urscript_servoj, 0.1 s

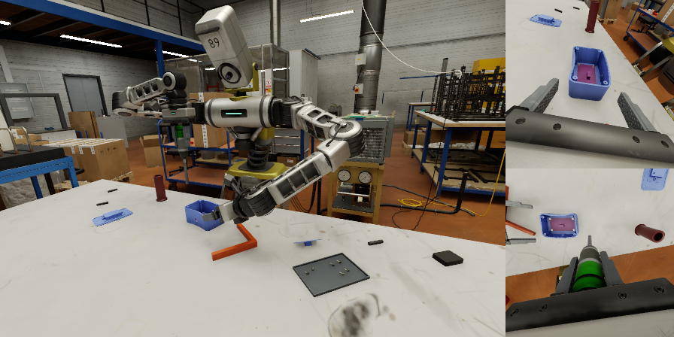R joints 102 38 -76 127 -69 101 -89, 299 -110 269, 1 0 -100, 1 -100 0, 35. L joints 72 49 -104 92 -28 55 -106, 370 81 68, -31 -85 -43, -94 35 0, 100. Torso joints 365. Base. Camera 934 491 406, -86 -44 -28, -44 90 -5
servoj([1.7789, 0.6715, -1.3185, 2.2239, -1.2124, 1.7651, -1.5472]) # right
rq_move(175) # right
servoj([1.2650, 0.8538, -1.8172, 1.6085, -0.4846, 0.9644, -1.8464]) # left
rq_move(23) # left
set_torso([0.365])
set_base([0.000, 0.000, 0.0000])

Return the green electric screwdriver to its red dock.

servoj([1.7720, 0.8644, -1.2663, 2.3094, -1.1596, 1.8095, -1.6404]) # right
rq_move(198) # right
servoj([1.2644, 0.8584, -1.8130, 1.5955, -0.4826, 0.9834, -1.8528]) # left
set_torso([0.369])
